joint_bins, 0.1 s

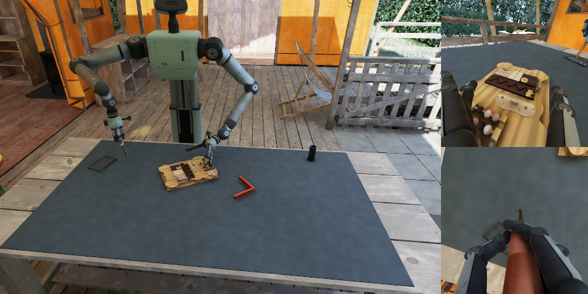R joints 69 62 -90 115 -74 -15 108, 415 -292 174, 0 5 -100, 84 54 3, 25, tips 0 -12 142, 23 -9 143, 0 30 148, -23 -3 145. L joints -15 47 -44 97 14 21 118, 420 161 94, 74 -64 -21, -65 -76 0, 126, tips 0 76 145, 23 -102 130, 0 -74 147, -23 -102 129. Torso joints 865. Base. Camera 1806 425 987, -85 -7 -52, -8 100 0

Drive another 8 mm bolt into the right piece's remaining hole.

127 133 128 125 125 128 141 19 128 128 128 128 128 128 128 128 128 128 128 128 128 128 128 128 128 128 128 255 128 128 128 128 128 128 128 128 128 128 128 128 128 128 128 128
